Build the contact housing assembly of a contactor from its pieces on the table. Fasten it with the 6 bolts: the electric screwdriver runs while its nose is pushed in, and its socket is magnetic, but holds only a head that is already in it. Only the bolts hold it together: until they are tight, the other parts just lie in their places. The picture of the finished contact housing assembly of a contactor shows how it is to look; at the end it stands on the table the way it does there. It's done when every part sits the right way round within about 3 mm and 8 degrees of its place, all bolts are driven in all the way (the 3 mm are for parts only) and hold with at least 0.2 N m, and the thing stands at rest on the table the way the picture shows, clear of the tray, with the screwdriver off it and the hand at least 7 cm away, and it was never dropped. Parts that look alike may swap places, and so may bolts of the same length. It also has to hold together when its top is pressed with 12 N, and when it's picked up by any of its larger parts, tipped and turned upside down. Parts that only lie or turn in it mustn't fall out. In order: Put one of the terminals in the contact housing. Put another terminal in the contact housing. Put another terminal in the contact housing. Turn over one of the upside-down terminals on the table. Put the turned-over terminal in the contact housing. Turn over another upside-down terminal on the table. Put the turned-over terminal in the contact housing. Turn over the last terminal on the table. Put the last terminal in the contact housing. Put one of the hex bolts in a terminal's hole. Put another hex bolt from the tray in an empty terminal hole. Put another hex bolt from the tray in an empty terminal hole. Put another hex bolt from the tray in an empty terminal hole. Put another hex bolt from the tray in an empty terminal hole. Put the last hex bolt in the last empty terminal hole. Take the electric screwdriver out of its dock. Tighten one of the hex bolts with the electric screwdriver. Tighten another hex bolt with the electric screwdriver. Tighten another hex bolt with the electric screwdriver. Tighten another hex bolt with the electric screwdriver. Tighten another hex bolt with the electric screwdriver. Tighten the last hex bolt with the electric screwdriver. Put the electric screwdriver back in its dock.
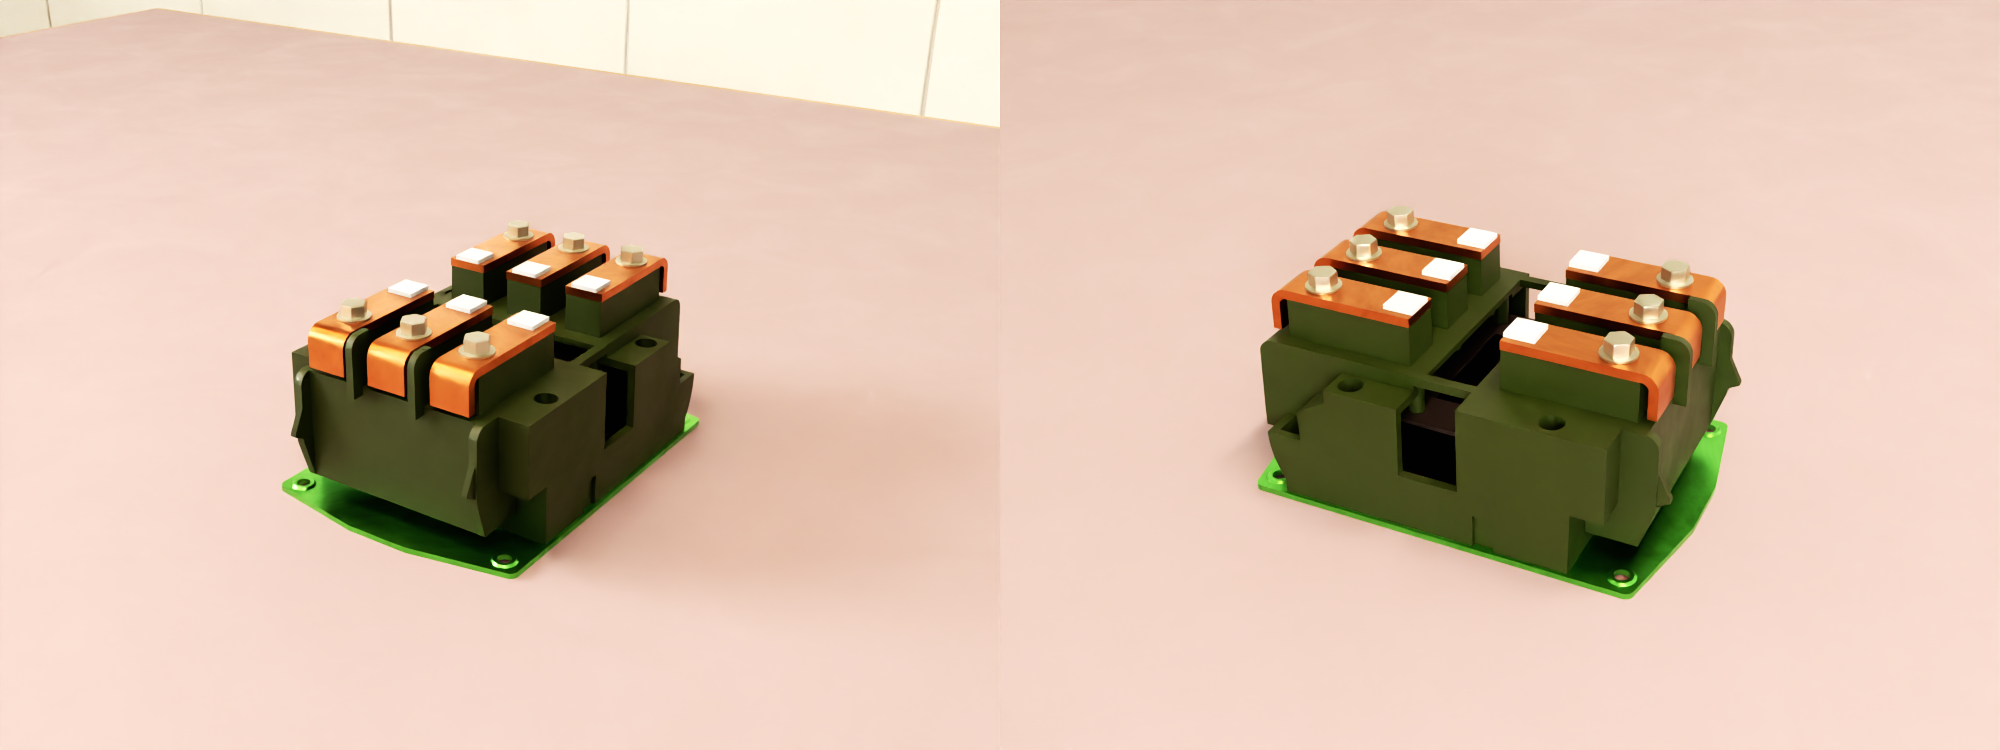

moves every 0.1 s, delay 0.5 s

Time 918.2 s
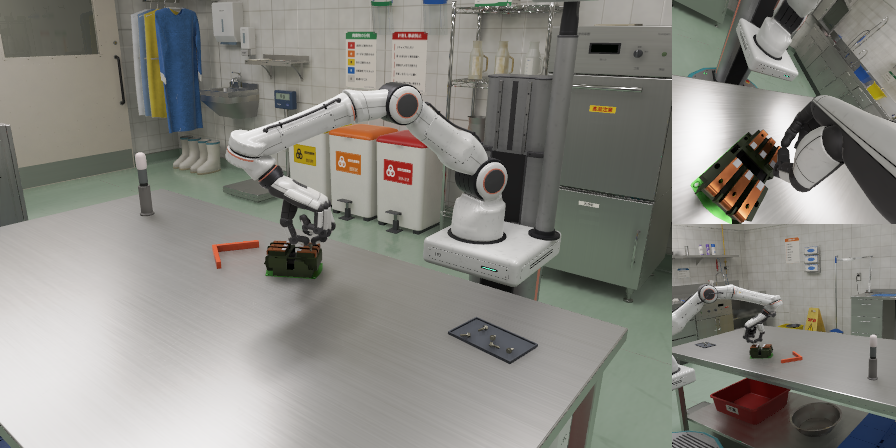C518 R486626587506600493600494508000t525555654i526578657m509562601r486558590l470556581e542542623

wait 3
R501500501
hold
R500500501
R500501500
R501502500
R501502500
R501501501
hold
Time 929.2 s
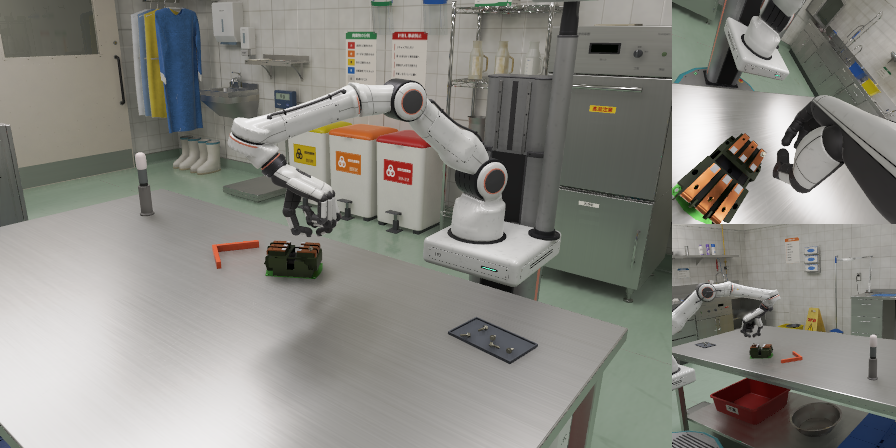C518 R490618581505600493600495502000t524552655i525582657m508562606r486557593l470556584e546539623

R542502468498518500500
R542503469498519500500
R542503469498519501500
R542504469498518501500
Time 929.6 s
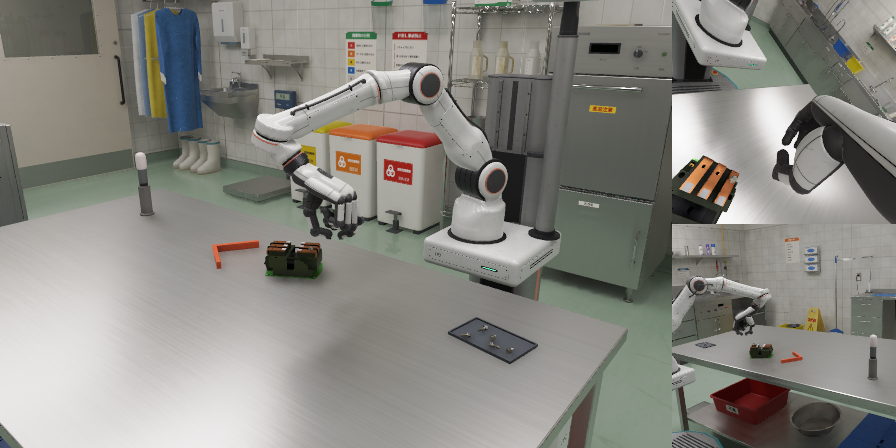C518 R504616570502600492598497481001t524551654i526583657m508562606r486557593l470556584e557529624

R543505469498518501500
R542505469498518501500
R541506469498518501500
R541508469498518501500
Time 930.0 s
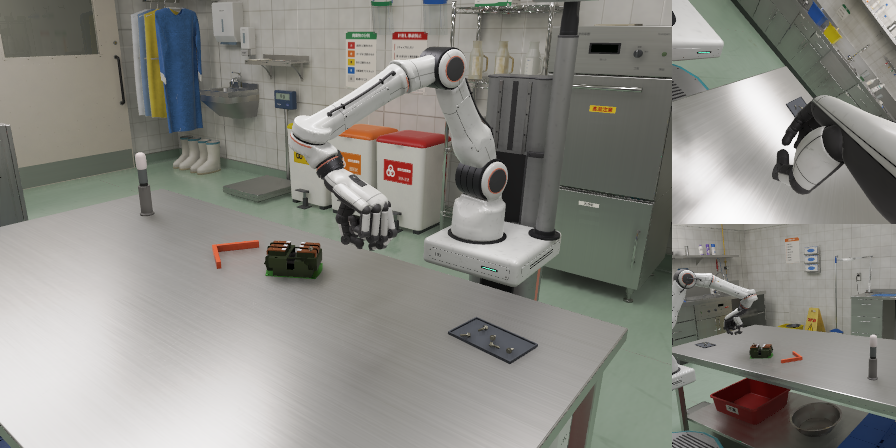C518 R524618554498600491587498451001t524551654i526583657m508562606r486557593l470556584e574518628

R541510469498518501500
R540511469498518501500
R540513470498518501500
R540515470498517501500
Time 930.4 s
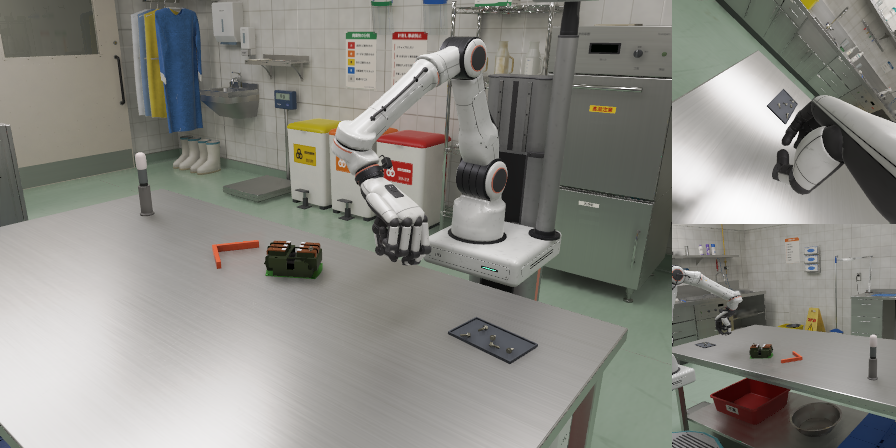C518 R541621540493599493571499429001t524551654i526583657m508562606r486557593l470556584e587513631

R537517473498516501500
R531519477498513501500
R523517483498509501500
R514515490498506500500
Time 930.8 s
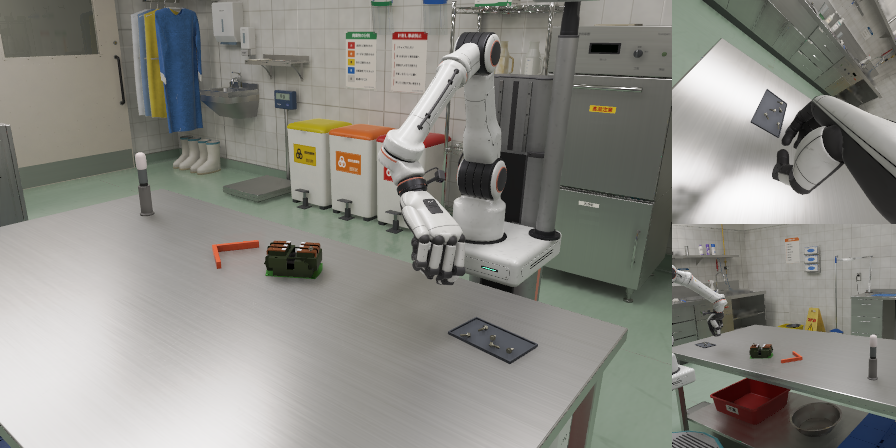C518 R557626528490599495551501414001t524550654i526583657m508562606r486557593l470556584e593512632

R508512495498503500500
R503508498
R501505499499501500500
hold
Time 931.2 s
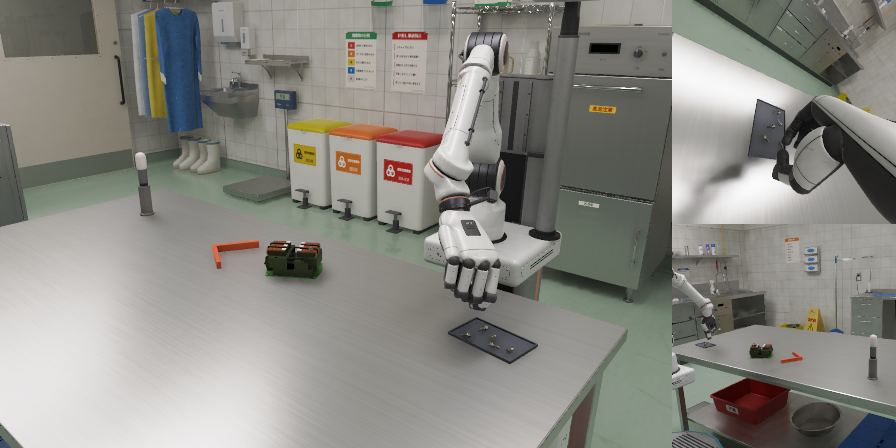C518 R573635516487599498528501404001t524551654i526583657m508562606r486557593l470556584e597512627

hold
hold
hold
R500499501
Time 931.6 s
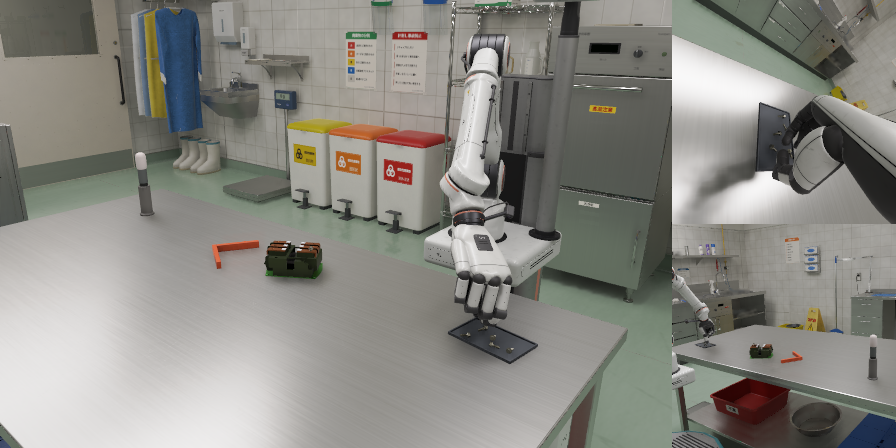C518 R576639514487599497524500403001t524550654i526583657m508562606r486557593l470556584e597513625

hold
hold
hold
hold
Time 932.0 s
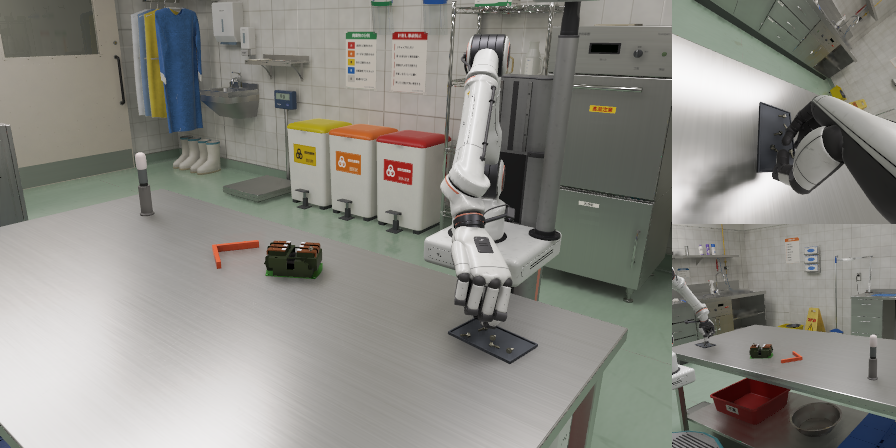C518 R576640513487599497523500403001t524550654i526583657m508562606r486557593l470556584e597513625

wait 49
R501499502
R503501502
R506502503
R508503504
R508503505499500500500
R507504504
R505504503
R502503502
R500502502
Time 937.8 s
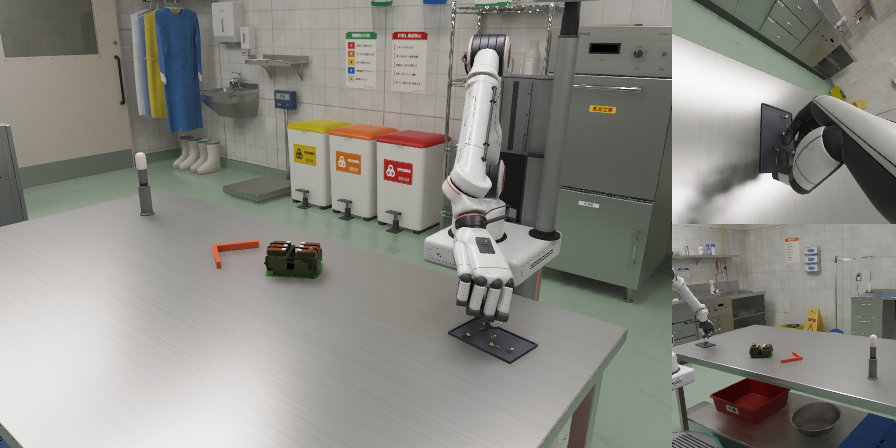C518 R578641514487599497523500403001t524550654i526583657m508562606r486557593l470556584e598513625

R499500502
R499499503
R499499504
R499499504
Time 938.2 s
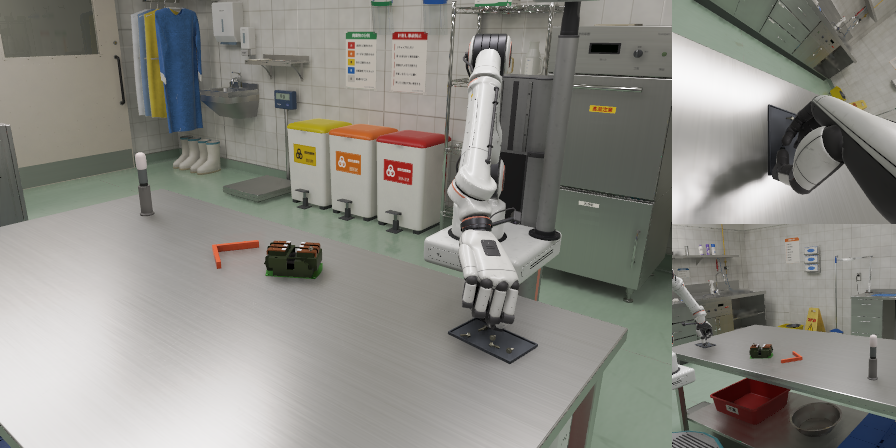C518 R580643515487599496523499403001t524550654i526583657m508562606r486557593l470556584e598513625

hold
R500499501
R500500499
R501500498
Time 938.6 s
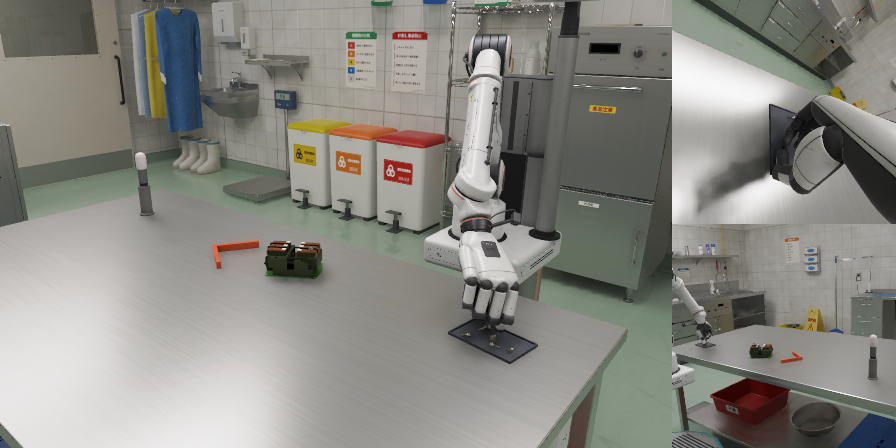C518 R580643516487599496523499403001t524550654i526583657m508562606r486557593l470556584e598513626

R501501497
R501502497
hold
hold
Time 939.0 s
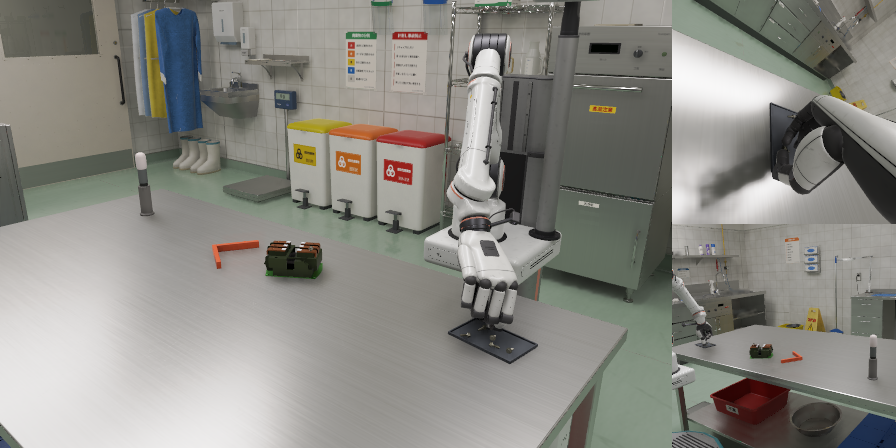C518 R580643516487599496523499403001t524550654i526583657m508562606r486557593l470556584e598513626

hold
hold
hold
hold
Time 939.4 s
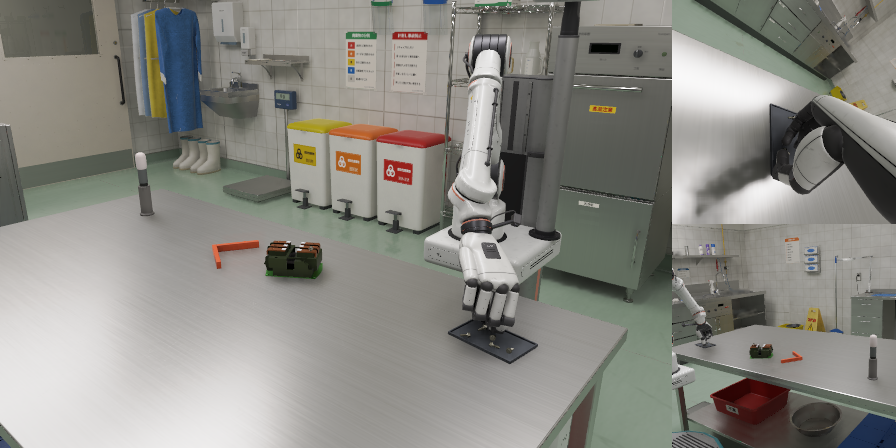C518 R581644515487599496523499403001t524550654i526583657m508562606r486557593l470556584e598513624

hold
Rt500501500i500499500
Rt500505500i501495500
hold
Rt500504500i501495500
Rt500503500i500495500
Rt500498500i500499499
Rt500501499i500498498m500500499
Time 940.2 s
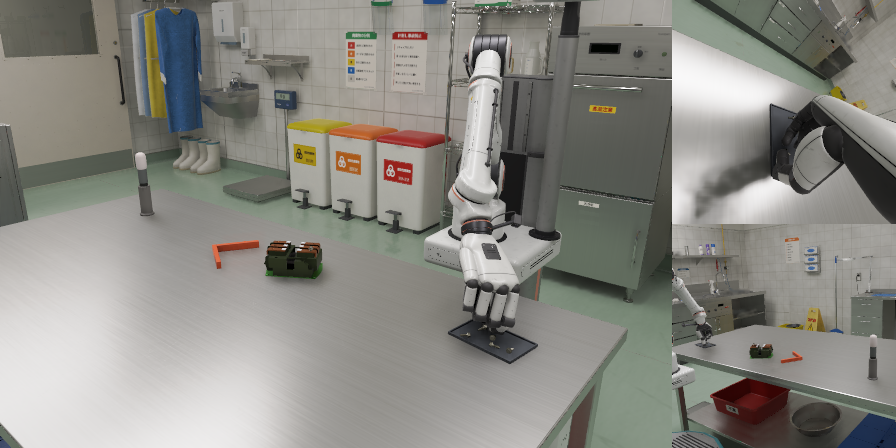C518 R581644515487599496523499403000t524552654i526582657m508562606r486557593l470556584e598513624

Rt501504497i501496496m501500496r500500496l500500496
Ri501495498m501499495l501500496
Rm500500495r500500496l501501496
Rm500500495r500500496l501501496
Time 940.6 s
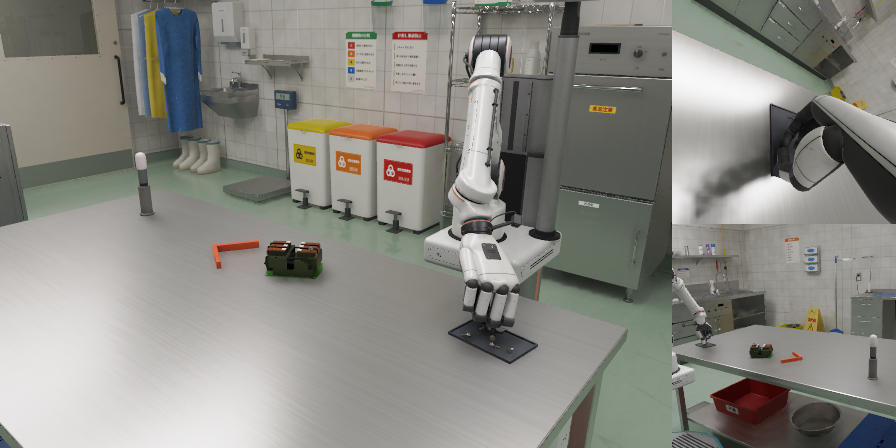C518 R581644515487599496523499403000t524555655i526578658m508562606r486557593l470556584e598513624

Rm500500495r500500496
Rm500500496r500501496l500500497
Ri500495497m500500496r500501496l500501497
R500498501i500496498m500500496r500501496l500501497
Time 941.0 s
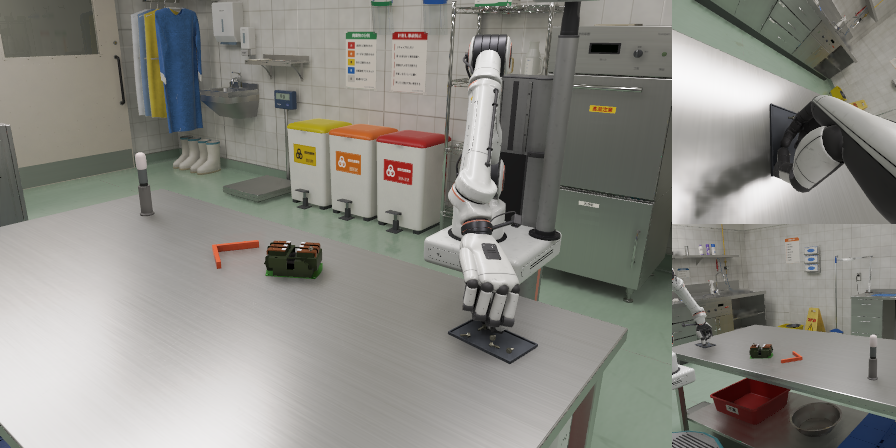C518 R581644515487599496523499403000t524554654i527577657m509561601r486557589l470556580e598513624

R500496501t500503499i500497498m500501496l500501497
R500494500500499500500t500502499i500498499m500502498r499502498l499501499
R499493501500493500500m500501501r499501501l500500501
R499492502501487499500i500499499m500500504r499500503l500499503
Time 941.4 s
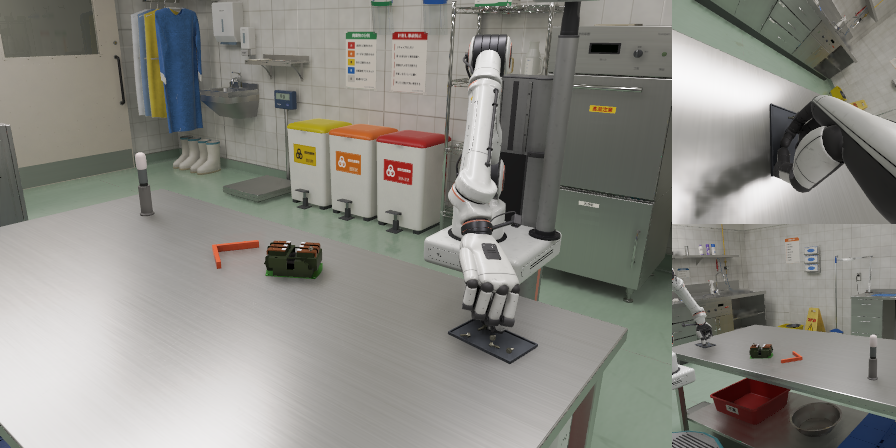C518 R581644515487599496523499403000t524554654i527577657m509561595r486558585l470557576e598513624

R499492502501483498500m500499505r500499504l501498504
R499494501501482498500t500501499m500500505r500499504l501499504
R500495501501481498500m500500504
R500494501501482498500t500501500m500500503r500500503l500500502
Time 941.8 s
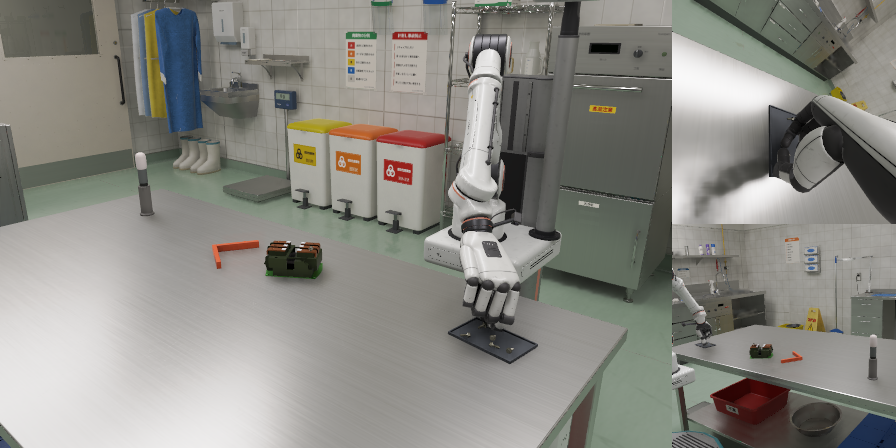C518 R581642515487599496527499404000t524554655i526577657m509563592r486560582l469559574e598513625

R499494502501482498500m500500503l500499502
R499495501501483498500
R499496501501486498500i500499500r500499501
R499497501501490498500m500500501l500500501
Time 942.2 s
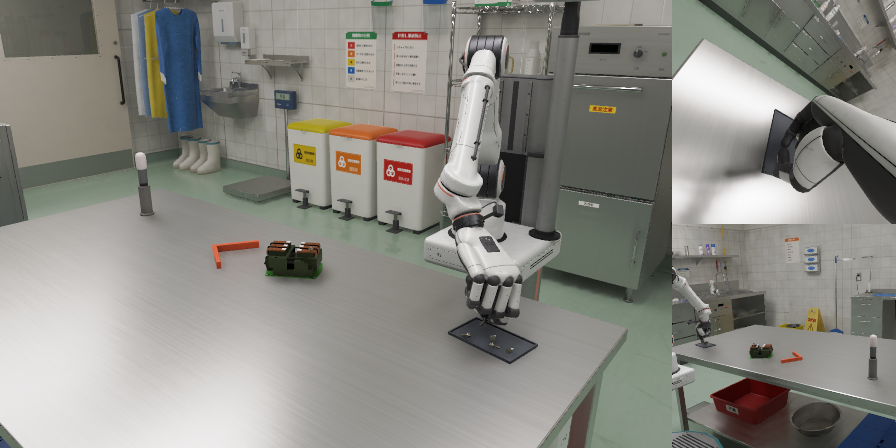C518 R581640515490599494549500413000t524554654i526578657m509562597r486558587l470557578e596514623

hold
R500499501500499500500r500500501
R500499501500500500500m499500501
hold
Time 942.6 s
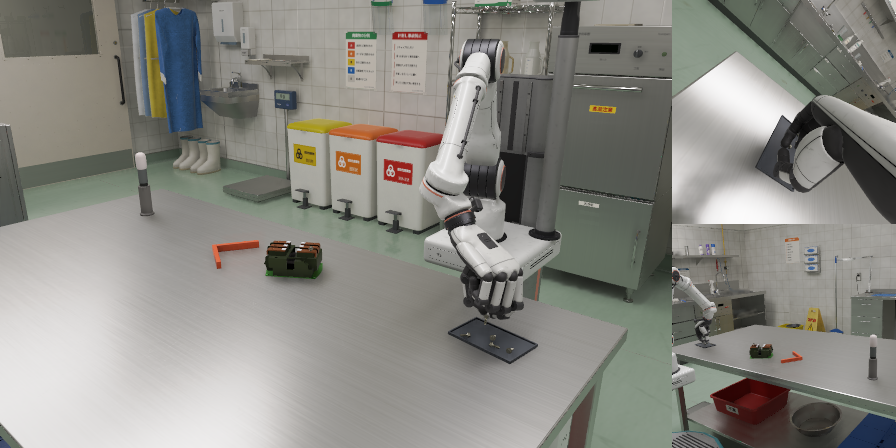C518 R581638515493600493570500428000t524554655i526578656m509562600r486558589l470556581e592516619

R500499501
hold
hold
hold
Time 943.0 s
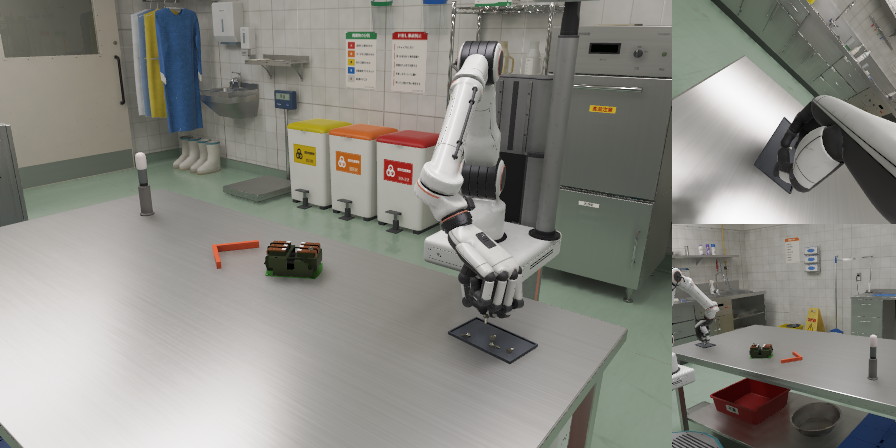C518 R581637515495600493574499433000t524554655i526578657m509562601r486557590l470556581e591517617

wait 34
R500498501i500498499
R500496501
R499493502
R497490504
R492487508500501500500
R487485512500503500500
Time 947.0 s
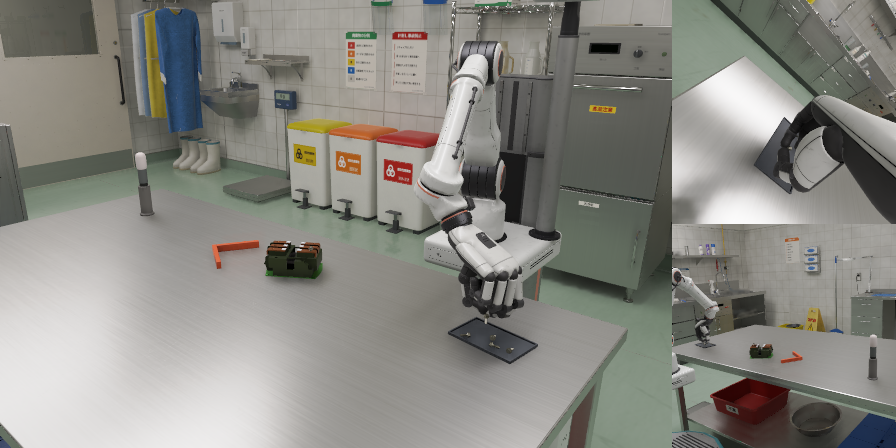C518 R581637515495600493574499433000t524554655i526578657m509561601r486558590l470556581e591517617

R479482519500504500500
R470480526500505500500
R464481531500507499500
R462484534501507499500
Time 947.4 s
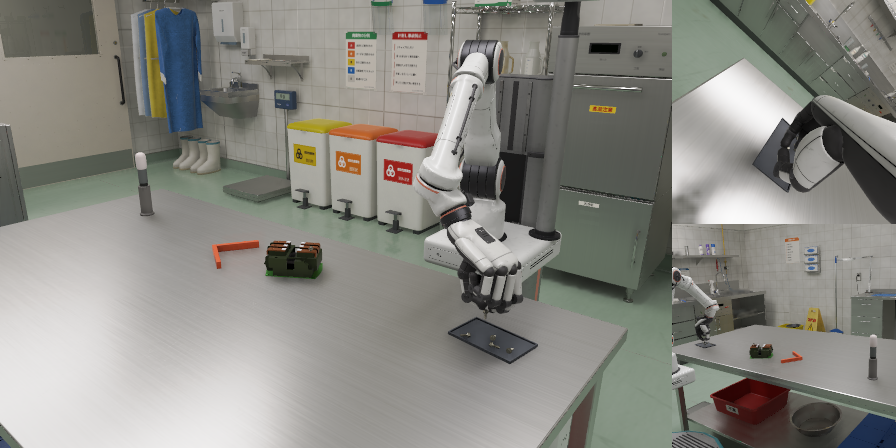C518 R579634516495600493574499433000t524554655i526578657m509561601r486558590l470556581e591516619

R461487534501507500500
R460490534501508500500
R459491535502508500500
R458491536502507500500
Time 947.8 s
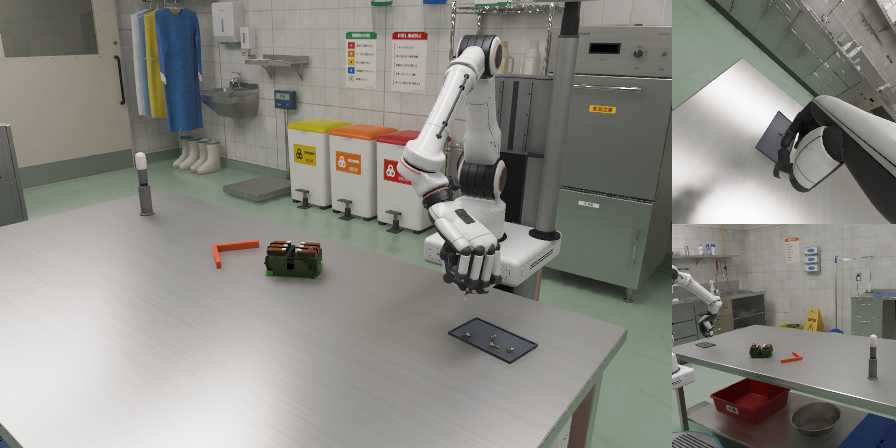C518 R567626526495600492568498427000t524554655i526578657m509561601r486558590l470556581e592513629

R459492536501507501500
R459493535501508501500
R459494535502508500500
R458495534502507500500
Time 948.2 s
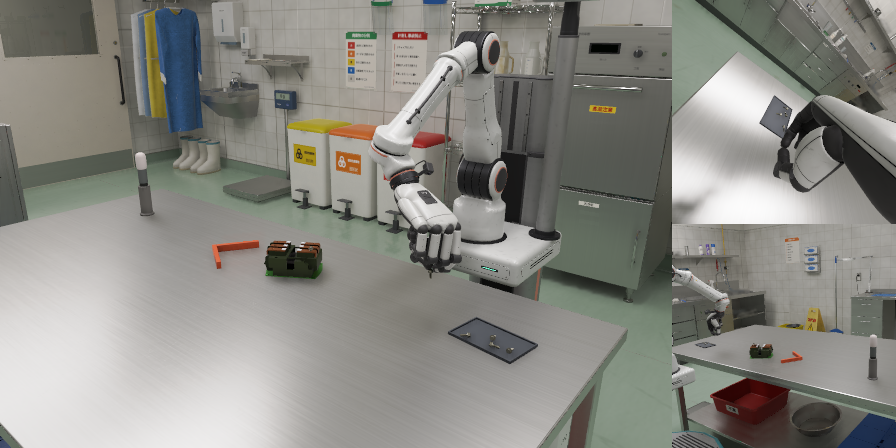C518 R550621541495600493559497420000t524554655i526578657m509561601r486558590l470556581e592511636

R458496535502508500500
R459498535501508500500
R458498536501508501500
R458499536502508501500
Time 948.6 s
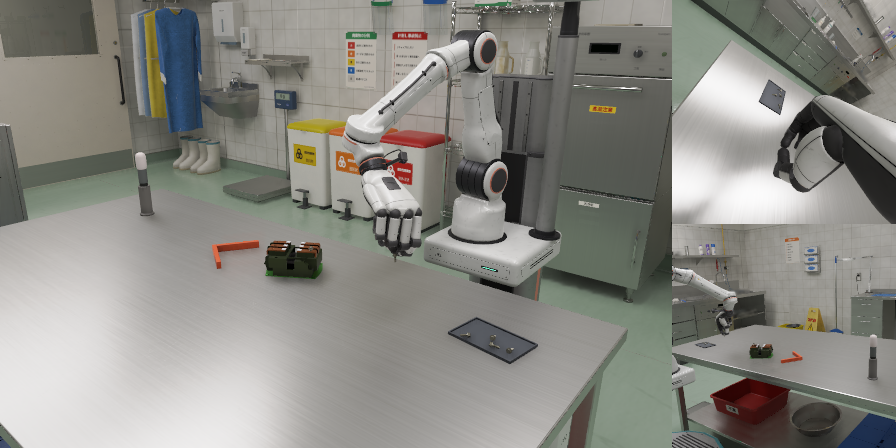C518 R532618556495600494550497413000t524554655i526578657m509561601r486558590l470556581e590511640

R458501536502508500500
R458503536501507500500
R461505533501507501500
R467506529501506501500
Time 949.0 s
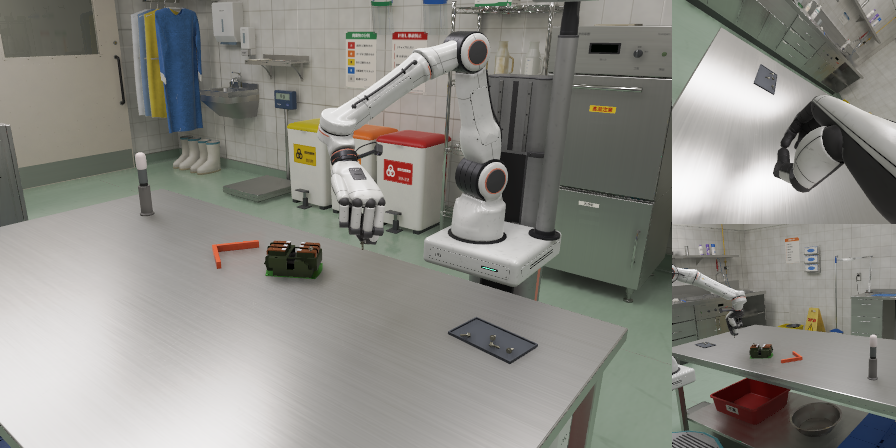C518 R516617569495600494541497409000t524554655i526578657m509561601r486558590l470556581e587512641

R476507521501505501500
R482507515
R491507509501502501500
R496506504
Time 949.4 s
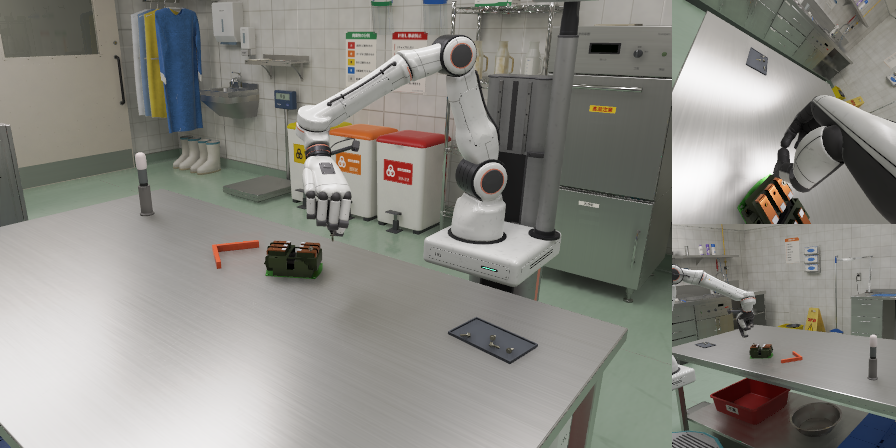C518 R496618585495600495529497404000t524554655i526578657m509561601r486558590l470556581e576514643

R499505502
hold
hold
hold
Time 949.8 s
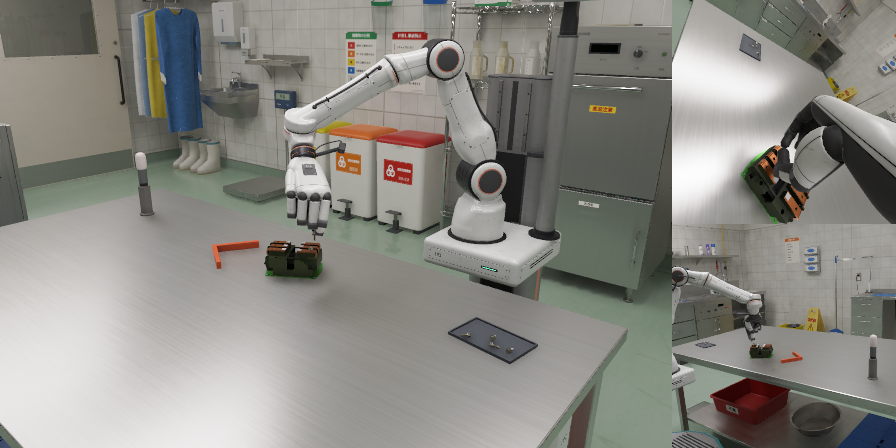C518 R488621592495600496524497403000t524554655i526578657m509561601r486558590l470556581e571516644

hold
hold
hold
hold
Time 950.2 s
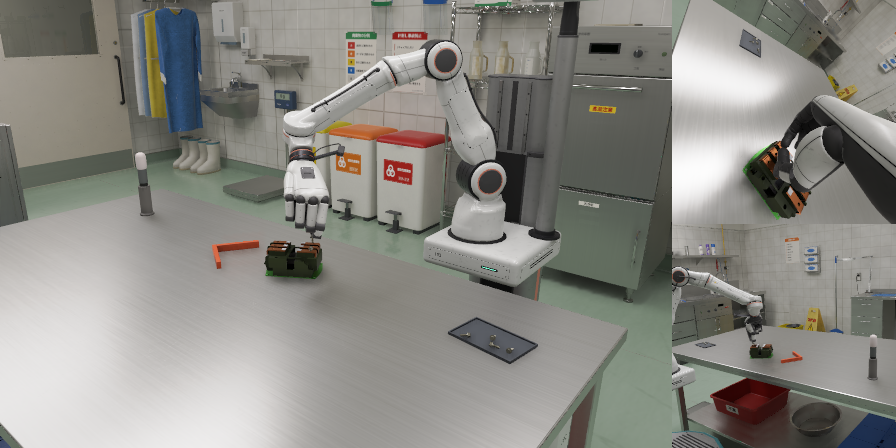C518 R487623593494600497524498403000t524554655i526578657m509561601r486558590l470556581e570517644

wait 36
R501499500500499500500
R501499500500495501500
R500500501499490501500
R501500501498485502500
R501501501498481503500
R501501501499478503500
R501501501499477502500
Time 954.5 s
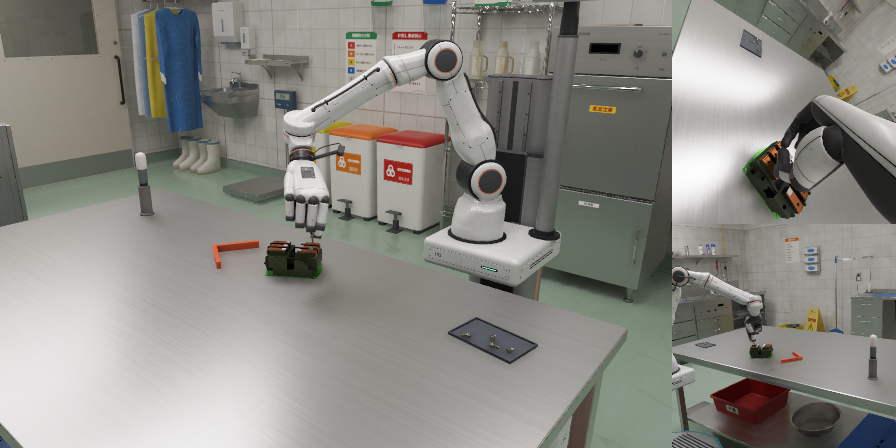C518 R487622593493600496527498404000t524554655i526578657m509561601r486558590l470556581e570517644

R501501501499476501500
R500501501500476500500
R500501500500477500500
R500501500500477500500
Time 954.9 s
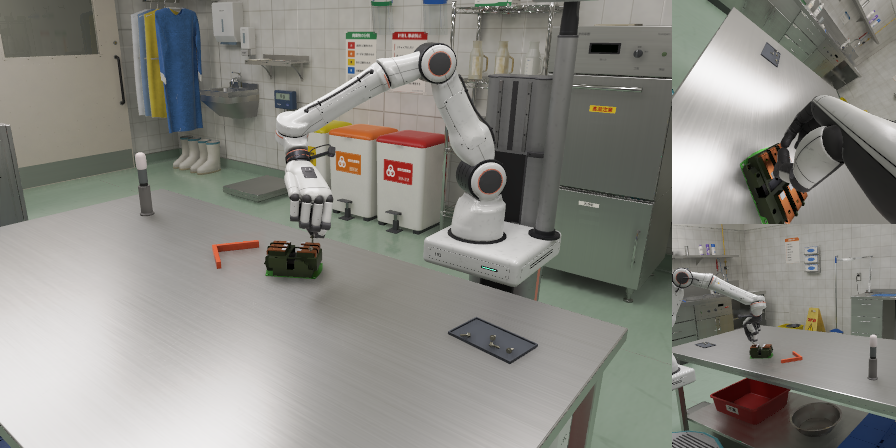C518 R487623593491599492552498415000t524554655i526578657m509561601r486558590l470556581e565519643

R500501500501477500500
R500501500501477499500
R500500500501477499500
R500500500500477500500
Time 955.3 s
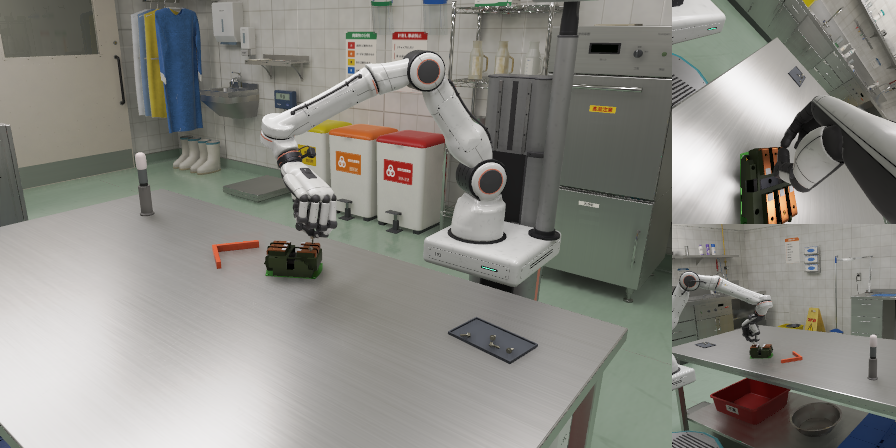C518 R487623593493599487579498439000t524554655i526578657m509561601r486558590l470556581e557524640

R500501500500478500500
R500501501501480500500
R500500500501483500500
R501500500501487500500
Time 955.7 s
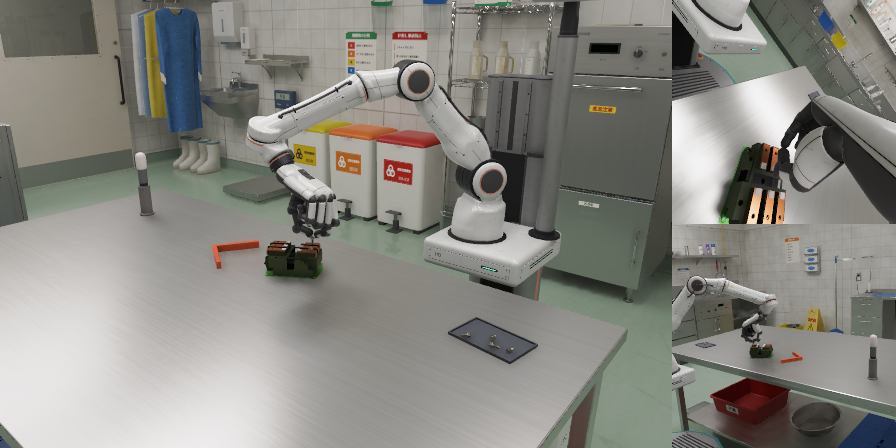C518 R487624593498599486595498470000t524554655i526578657m509561601r486558590l470556581e550530635

R501500500501493500500
hold
hold
hold
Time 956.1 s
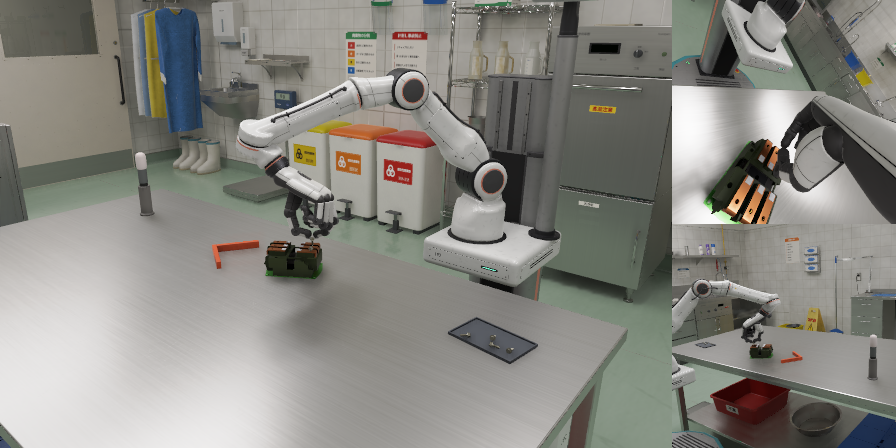C518 R487624593502599485600498498000t524554655i526578657m509561601r486558590l470556581e547534631

hold
hold
hold
hold
hold
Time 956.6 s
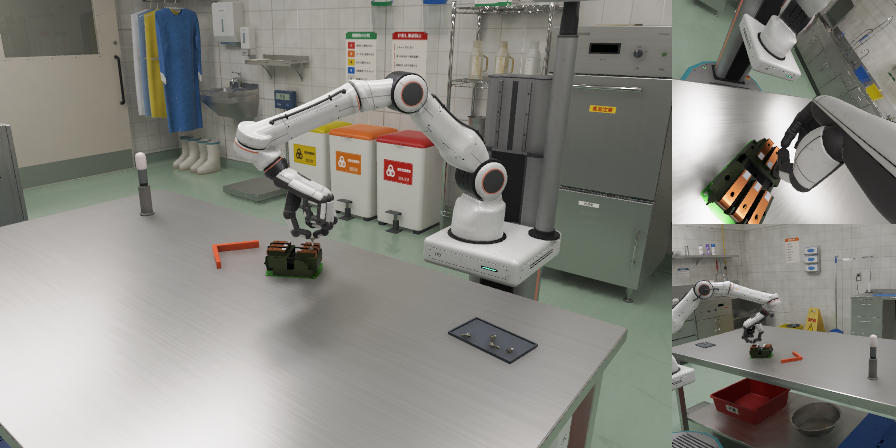C518 R487624593503599486600498507000t524554655i526578657m509561601r486558590l470556581e546536629

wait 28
R501501501
R501502502
hold
hold
hold
hold
hold
hold
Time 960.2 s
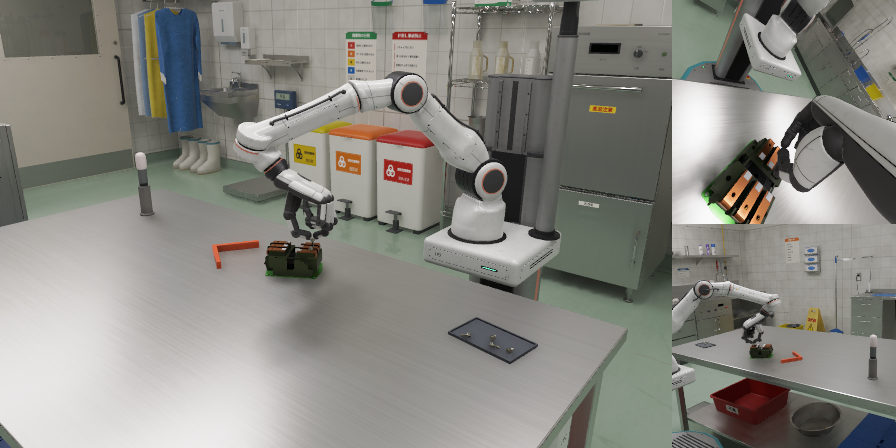C518 R487625593503599486600498507000t524554655i526578657m509561601r486558590l470556581e546536629

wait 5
R500500500
R500502500
R501503501
hold
hold
R501499500
hold
hold
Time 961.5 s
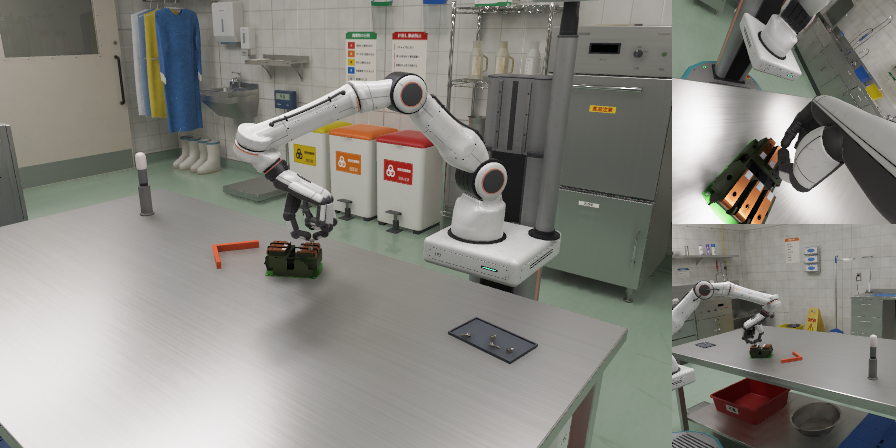C518 R487626593503599486600498506000t524554655i526578657m509561601r486558590l470556581e546536629

hold
hold
hold
hold
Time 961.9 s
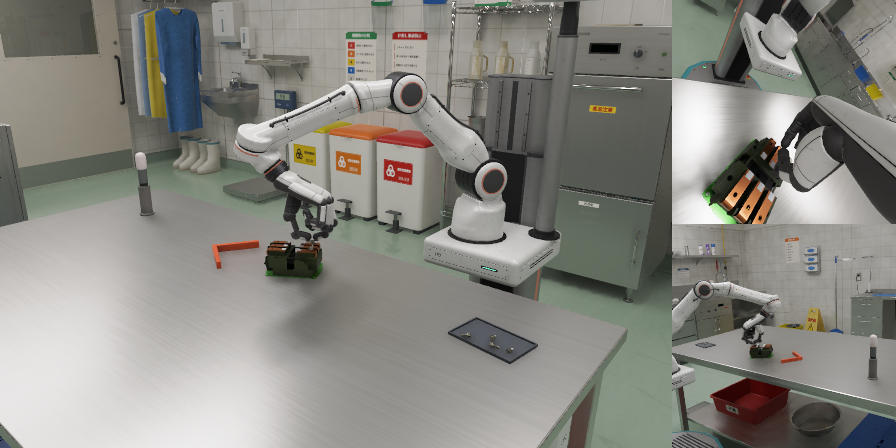C518 R487626593503599486600498507000t524554655i526578657m509561601r486558590l470556581e546536629

hold
R501500501
hold
hold
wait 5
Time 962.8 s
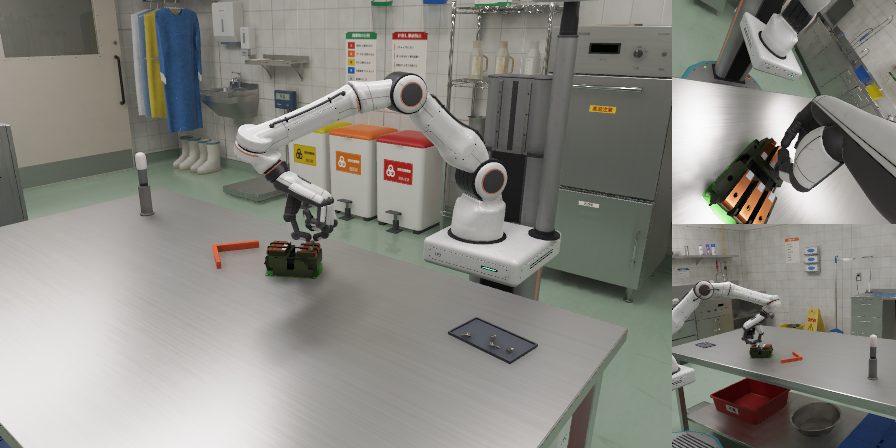C518 R487626593503599486600498507000t524554655i526578657m509561601r486558590l470556581e546536629

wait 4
R501500500
R501501500
R501501500
R500501500
R500501500
R501501501
hold
hold
